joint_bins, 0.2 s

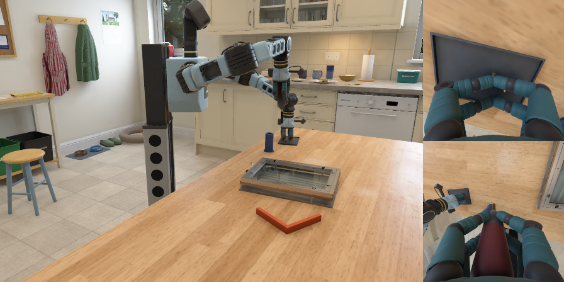R joints 114 50 -95 111 -70 82 -6, 448 -124 276, 11 23 -97, -36 -90 -26, 8, tips 19 -12 129, 19 12 129, -19 12 129, -19 -12 129. L joints 83 27 -105 76 88 -70 134, 531 138 0, -1 0 -100, -9 -100 0, 0, tips 19 5 108, 19 -5 108, -19 -6 109, -19 5 109. Torso joints 638. Base. Camera 198 -1501 485, -4 96 -28, 100 3 -1

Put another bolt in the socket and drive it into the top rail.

128 128 128 128 128 128 128 0 128 128 128 128 128 128 128 128 128 128 128 128 129 128 128 129 128 127 129 0 128 127 127 128 129 127 128 129 126 128 127 126 128 128 128 128
